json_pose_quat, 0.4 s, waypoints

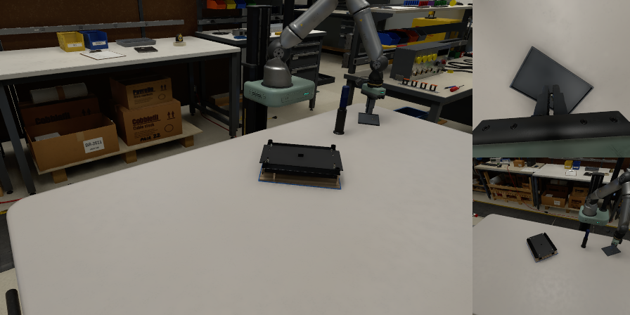R 432 245 46, -1 -1 -100, -96 28 0, 6. Base. Camera 1293 -1176 576, -72 53 -46, 59 81 1
{"arm": {"position": [0.432, 0.245, 0.046], "rotation": [0.006, 0.598, -0.801, 0.003], "gripper": 0.006}, "base": [0.000, 0.000, 0.000]}

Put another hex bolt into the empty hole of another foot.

{"arm": {"position": [0.470, 0.175, 0.079], "rotation": [0.064, 0.391, -0.918, 0.023], "gripper": 0.000}}
